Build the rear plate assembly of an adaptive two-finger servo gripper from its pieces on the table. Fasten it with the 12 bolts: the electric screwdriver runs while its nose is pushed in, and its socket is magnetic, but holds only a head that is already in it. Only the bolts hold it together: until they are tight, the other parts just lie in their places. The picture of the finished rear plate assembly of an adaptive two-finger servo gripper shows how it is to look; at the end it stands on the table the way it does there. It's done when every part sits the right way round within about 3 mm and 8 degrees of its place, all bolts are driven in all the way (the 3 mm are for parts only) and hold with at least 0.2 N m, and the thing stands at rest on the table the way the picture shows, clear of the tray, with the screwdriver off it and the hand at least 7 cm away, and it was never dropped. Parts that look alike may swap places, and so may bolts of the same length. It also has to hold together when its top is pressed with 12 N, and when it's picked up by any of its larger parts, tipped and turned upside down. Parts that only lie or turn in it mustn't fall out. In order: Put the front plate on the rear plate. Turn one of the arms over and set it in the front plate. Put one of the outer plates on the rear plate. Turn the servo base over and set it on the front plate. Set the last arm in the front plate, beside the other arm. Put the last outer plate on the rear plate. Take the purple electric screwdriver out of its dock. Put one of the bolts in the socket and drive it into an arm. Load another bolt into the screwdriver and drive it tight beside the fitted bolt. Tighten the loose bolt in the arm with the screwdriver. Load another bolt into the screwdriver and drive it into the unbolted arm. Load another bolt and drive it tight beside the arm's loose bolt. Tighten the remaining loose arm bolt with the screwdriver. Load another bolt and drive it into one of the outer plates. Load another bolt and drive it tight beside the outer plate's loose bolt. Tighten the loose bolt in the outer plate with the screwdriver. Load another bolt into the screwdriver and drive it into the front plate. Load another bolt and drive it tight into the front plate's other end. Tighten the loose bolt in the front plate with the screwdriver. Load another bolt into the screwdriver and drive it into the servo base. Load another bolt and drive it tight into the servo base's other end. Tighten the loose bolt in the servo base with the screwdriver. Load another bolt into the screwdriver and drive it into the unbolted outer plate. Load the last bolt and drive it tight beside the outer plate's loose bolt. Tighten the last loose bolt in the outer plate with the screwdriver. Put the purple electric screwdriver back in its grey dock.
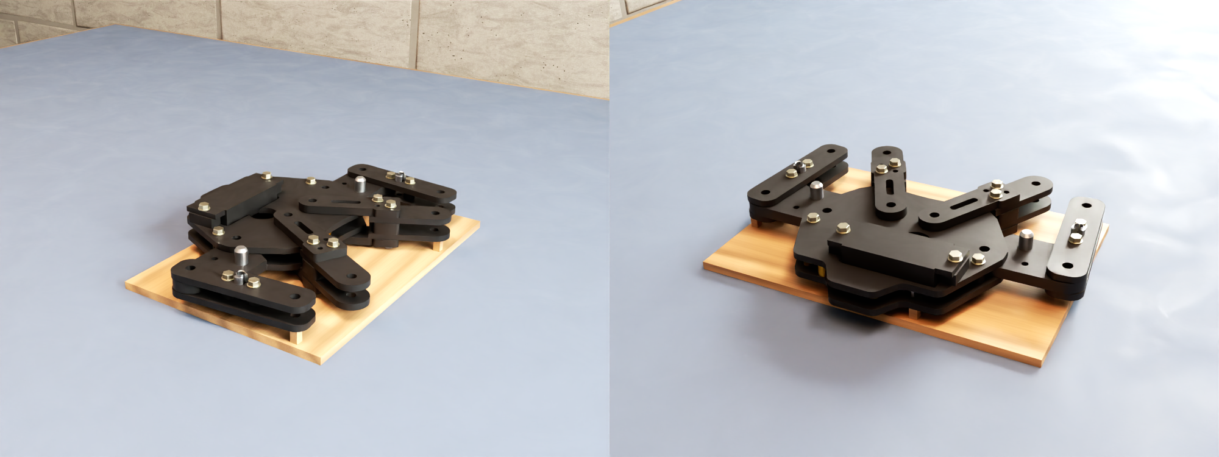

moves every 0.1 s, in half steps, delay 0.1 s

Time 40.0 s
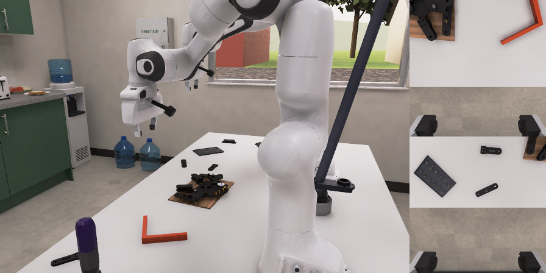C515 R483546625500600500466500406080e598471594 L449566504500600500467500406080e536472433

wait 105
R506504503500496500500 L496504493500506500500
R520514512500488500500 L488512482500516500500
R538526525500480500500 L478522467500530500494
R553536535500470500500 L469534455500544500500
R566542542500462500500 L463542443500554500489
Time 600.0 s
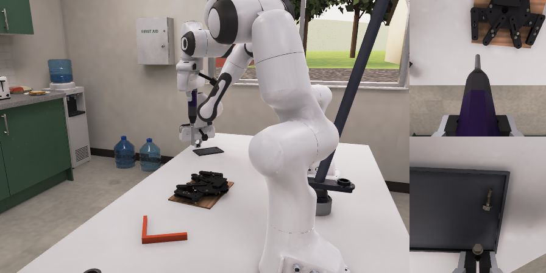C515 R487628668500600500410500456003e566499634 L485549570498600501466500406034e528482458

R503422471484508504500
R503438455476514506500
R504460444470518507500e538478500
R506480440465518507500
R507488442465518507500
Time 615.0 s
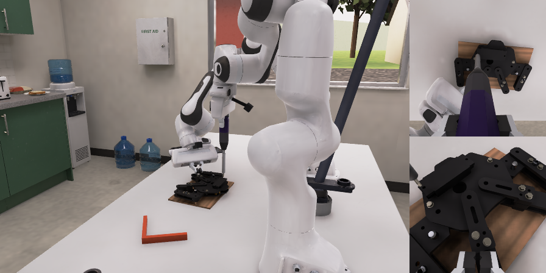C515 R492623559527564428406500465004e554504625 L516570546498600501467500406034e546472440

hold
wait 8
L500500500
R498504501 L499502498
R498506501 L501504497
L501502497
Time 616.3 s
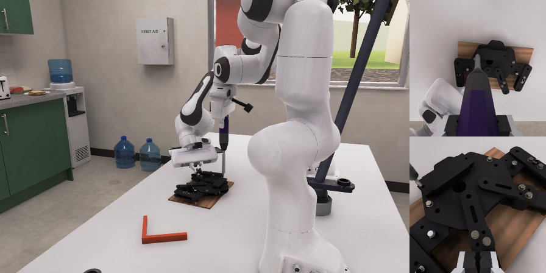C515 R491624559527564428406500465004e554504625 L516571545498600501467500406034e546472440

R500502500 L502504499
R498502501 L500506500
L500508500
R500502500
hold
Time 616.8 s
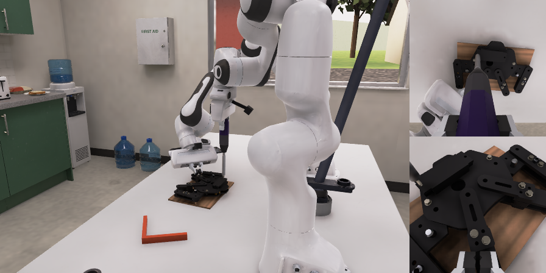C515 R491625559527564428406500465004e553505625 L516573545498600501467500406034e546473440

hold
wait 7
L499498503
L499502503
L500506500
L499506498
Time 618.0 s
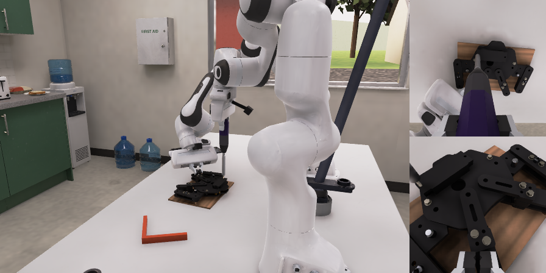C515 R491625559527564428406500465004e553505625 L516573545498600501467500406034e545473441

L499504498
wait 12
L500500500
L500504500
L500508500
R501502502 L500510500
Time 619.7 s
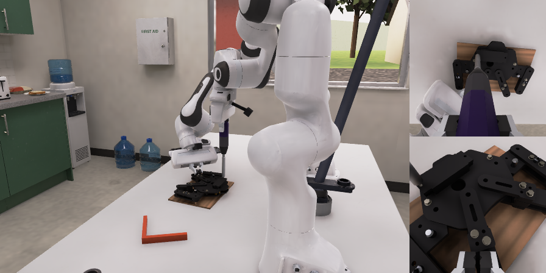C515 R491625559527564428406500465004e553505625 L516575545499600501467500406034e545473441

L500510500
R500502500
R500502500 L502508499
R500502500
R500504500
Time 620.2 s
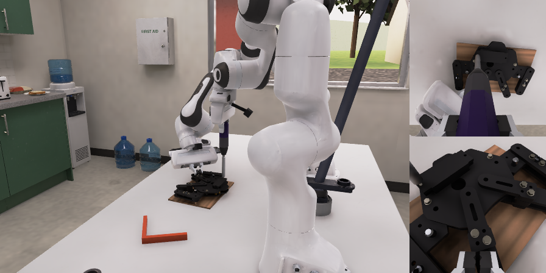C515 R491625559527564428406500465004e553505625 L516575545498600500467500406034e545473441

hold
hold
R500506500 L500506500
hold
hold
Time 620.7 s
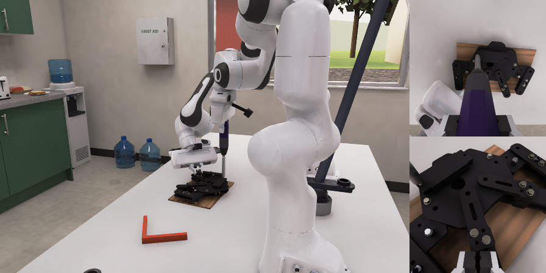C515 R491625559527564428406500465004e553505625 L516576545498600500467500406034e545473442

hold
hold
hold
hold
hold
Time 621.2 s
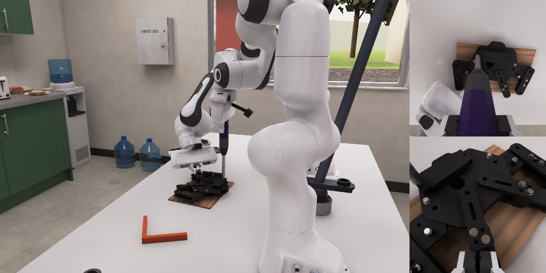C515 R491625559527564428406500465004e553505625 L516576545498600500467500406034e545473442

hold
hold
hold
hold
hold
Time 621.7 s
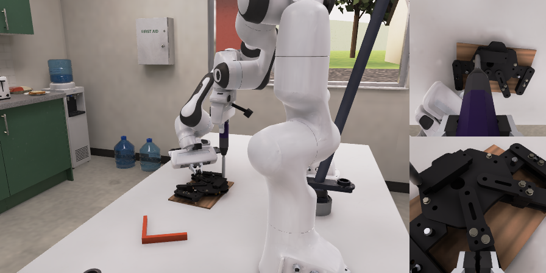C515 R491625559527564428406500465004e553505625 L516576545498600500467500406034e544473442

hold
hold
hold
hold
hold
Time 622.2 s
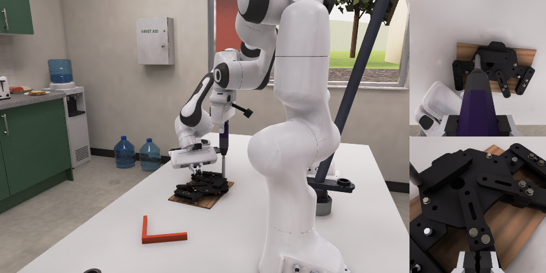C515 R491625559527564428406500465004e553505625 L516576545498600500467500406034e544473442

hold
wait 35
L500500500
L500494500
L500486500
L500478500
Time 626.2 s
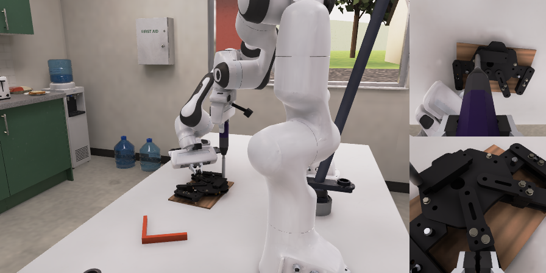C515 R491625559527564428406500465004e553505625 L516575545498600501467500406034e545473441

L501472502
R502504499 L500472500
R500488504 L501472502
R498468508e518482504 L501472502
R493440513 L498474501
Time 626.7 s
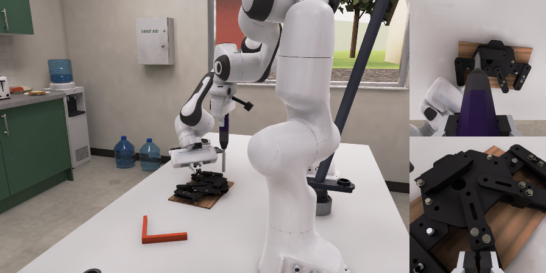C515 R491623560527564428406500465004e553505625 L516569546498600501467500406034e547472439

R496420514 L497472499
R500402513498496505500 L496470502
R508398516499490512500 L496470502
R518418534500476525500 L496474502
R526446554498464539500 L496476502
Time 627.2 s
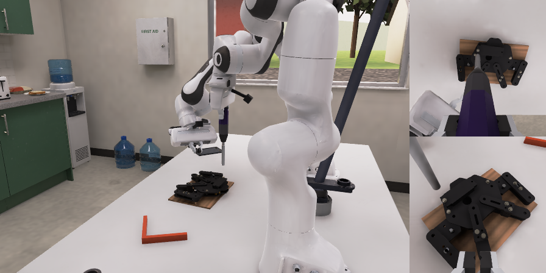C515 R491600564525567430408494461004e566491621 L515562546498600501467500406034e548472437

R533474562499456546500 L494476506
R535490561499454546500e547470486 L492474506
R535500561500452543500 L489476506
R531502563502452542500 L490476507
R528502560504452541500 L489478508
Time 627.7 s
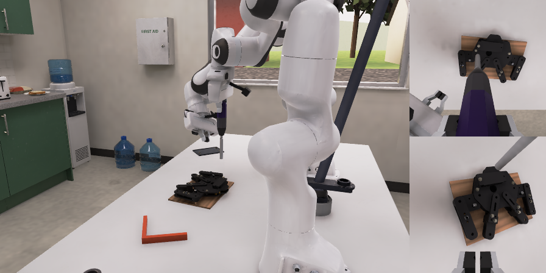C515 R500595580522577440442461429004e580480616 L513556547498600501466500406034e548472436

R524502562504450541500 L488480511
R520500562505450538500 L484484513
R515500562505448536504 L485484515
R513502563506448533500 L485486515
R509502563506446533500 L484488513
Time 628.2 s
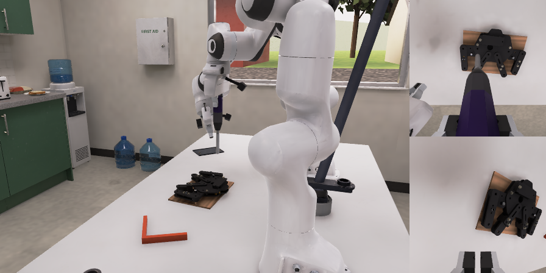C515 R505596597518586452499452412007e587476608 L510551550498600501467500406034e546472438

R504500563508446532500e511496492 L482492512
R503500562507446530500 L481490515
R499500562508444528500 L482492517
R495500564510444527500 L482492517
R492500566510444527500 L482494517
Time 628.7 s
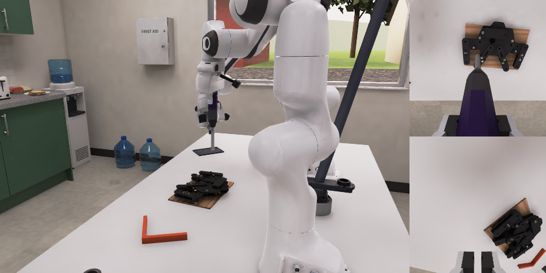C515 R506596614513593466556465425007e590474606 L505550554498600500467500406034e543473442

R489502565510442524500 L481496515
R482504564511442521500 L481498515
R478502564510442519500 L481496515
R473500564511440517500 L482496517
R471502565513440516500 L480498518
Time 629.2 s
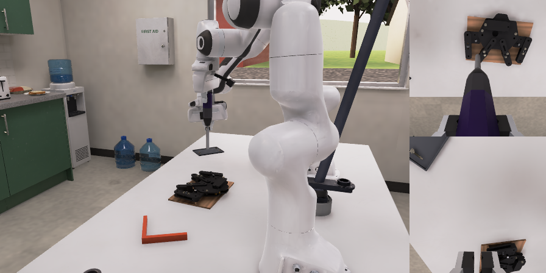C515 R502596630508597479591484461007e591476614 L500549558499600500466500406034e539475446

R470504566515440515500 L479500516
R469510564514442513500 L479498516
R468532560513444511500 L481498515
R473560555514446509500e478548573 L481498515
R482584539510460506500 L481496515
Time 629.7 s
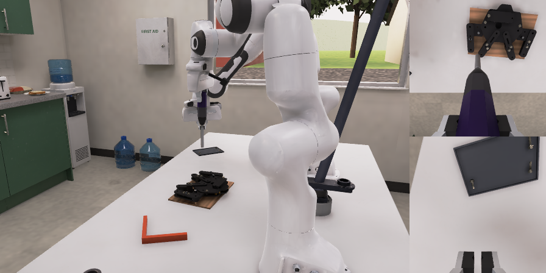C515 R494601649502600495598499521007e589483628 L494549563499600501466500406034e535477450

R491596521507478505500 L482496517
R495586507504490503500 L482498517
R499566498503498501500 L482498517
R499546498 L481496515
R502536499 L481498515
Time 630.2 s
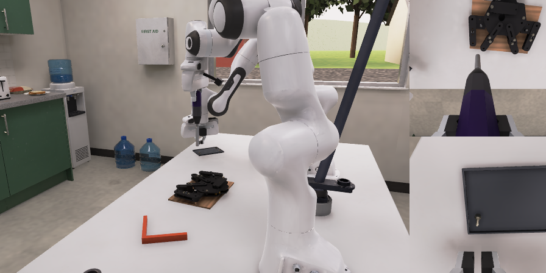C515 R491622653500600500593500537007e581496642 L489549567499600501467500406034e531480455

R503526501 L482500514
R503518501 L486498512
R500510500 L490496510
L492496506
hold
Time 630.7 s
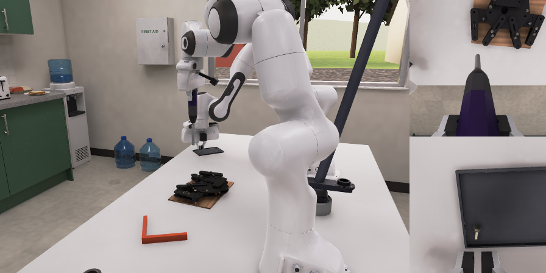C515 R492628653500600500593500536007e578499644 L485549570498600501467500406034e528482458

hold
hold
L500498500
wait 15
R500500500500500500506
R497508504500504500500
R496518505500506500508
R496522505500506500500
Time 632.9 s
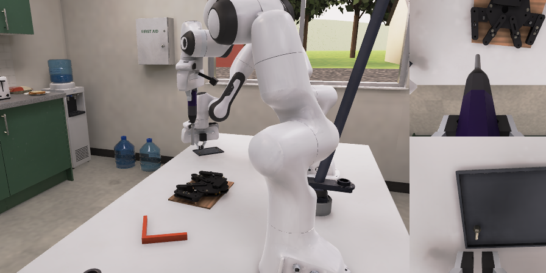C515 R491628654500600500594500535013e577500644 L485549570498600501467500406034e528483458

R496518502500504500500
R498514501
R499512503
R499508503
R500508500
